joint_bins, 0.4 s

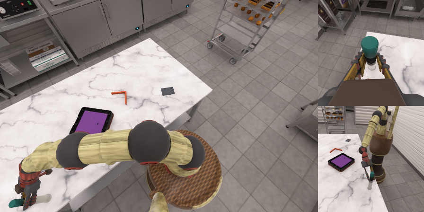R joints -54 38 56 37 67 37 -104, 385 756 154, -20 68 -71, 96 27 -1, 34. Torso joints 313. Base. Camera 27 158 1025, 38 -31 -87, -62 -78 1

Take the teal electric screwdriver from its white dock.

128 126 128 129 128 128 129 39 128 128 128 128
